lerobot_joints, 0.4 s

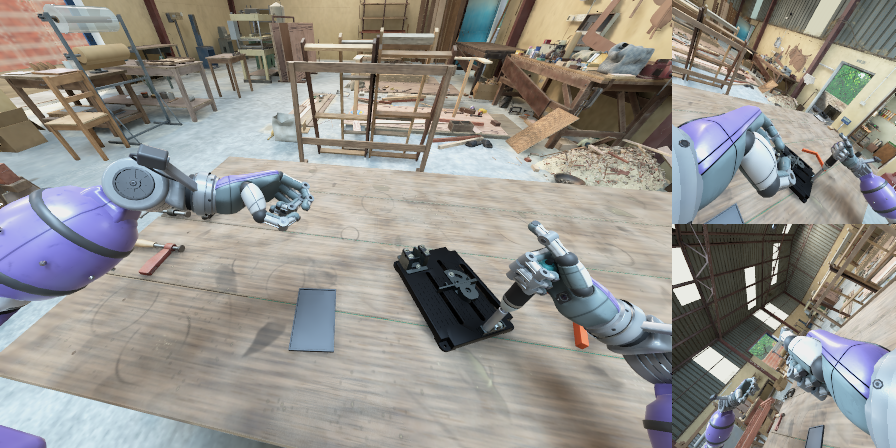R joints 23 38 12 106 136 -60 7, 422 -197 250, -18 97 13, 98 16 14, 0, tips 54 100 78, 22 37 60, 5 33 58, -11 30 53. L joints 53 63 -19 121 111 -46 33, 442 111 287, -25 -87 -42, -96 29 -4, 5, tips 18 -33 106, 18 -62 108, 6 -43 74, -10 -40 66. Torso joints 392. Base. Head 10 42. Camera 180 15 518, 73 13 -67, 18 -98 0
{"right_j1.pos": 22.6, "right_j2.pos": 38.1, "right_j3.pos": 11.7, "right_j4.pos": 106.3, "right_j5.pos": 135.8, "right_j6.pos": -60.4, "right_j7.pos": 6.9, "right_grip.pos": 0, "right_thumb_x.pos": 54.1, "right_thumb_y.pos": 99.6, "right_thumb_z.pos": 77.7, "right_index_x.pos": 22.1, "right_index_y.pos": 36.6, "right_index_z.pos": 60.0, "right_middle_x.pos": 5.4, "right_middle_y.pos": 32.7, "right_middle_z.pos": 57.6, "right_ring_x.pos": -11.3, "right_ring_y.pos": 29.6, "right_ring_z.pos": 52.8, "left_j1.pos": 53.2, "left_j2.pos": 63.2, "left_j3.pos": -19.2, "left_j4.pos": 121.1, "left_j5.pos": 111.5, "left_j6.pos": -45.9, "left_j7.pos": 33.2, "left_grip.pos": 5, "left_thumb_x.pos": 18.1, "left_thumb_y.pos": -32.6, "left_thumb_z.pos": 106.3, "left_index_x.pos": 18.1, "left_index_y.pos": -62.0, "left_index_z.pos": 107.8, "left_middle_x.pos": 5.9, "left_middle_y.pos": -43.4, "left_middle_z.pos": 73.7, "left_ring_x.pos": -9.8, "left_ring_y.pos": -40.5, "left_ring_z.pos": 65.6, "t1.pos": 392.2, "forward.pos": 0.0, "left.pos": 0.0, "turn_left.pos": 0.0, "pan.pos": 10.2, "tilt.pos": 42.1}

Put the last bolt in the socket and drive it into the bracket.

{"right_j1.pos": 22.5, "right_j2.pos": 37.6, "right_j3.pos": 11.6, "right_j4.pos": 105.7, "right_j5.pos": 135.9, "right_j6.pos": -60.7, "right_j7.pos": 6.6, "right_grip.pos": 0, "right_thumb_x.pos": 54.0, "right_thumb_y.pos": 99.6, "right_thumb_z.pos": 77.8, "right_index_x.pos": 21.9, "right_index_y.pos": 37.6, "right_index_z.pos": 59.6, "right_middle_x.pos": 5.0, "right_middle_y.pos": 36.1, "right_middle_z.pos": 55.8, "right_ring_x.pos": -11.7, "right_ring_y.pos": 31.7, "right_ring_z.pos": 50.3, "left_j1.pos": 53.3, "left_j2.pos": 63.1, "left_j3.pos": -19.2, "left_j4.pos": 121.0, "left_j5.pos": 111.4, "left_j6.pos": -45.9, "left_j7.pos": 33.3, "left_grip.pos": 6, "left_thumb_x.pos": 18.1, "left_thumb_y.pos": -32.6, "left_thumb_z.pos": 106.3, "left_index_x.pos": 18.3, "left_index_y.pos": -61.0, "left_index_z.pos": 107.6, "left_middle_x.pos": 5.8, "left_middle_y.pos": -43.9, "left_middle_z.pos": 73.5, "left_ring_x.pos": -9.8, "left_ring_y.pos": -40.4, "left_ring_z.pos": 65.7, "t1.pos": 392.1, "forward.pos": -0.1, "left.pos": -0.2, "turn_left.pos": 0.0, "pan.pos": 10.2, "tilt.pos": 42.1}
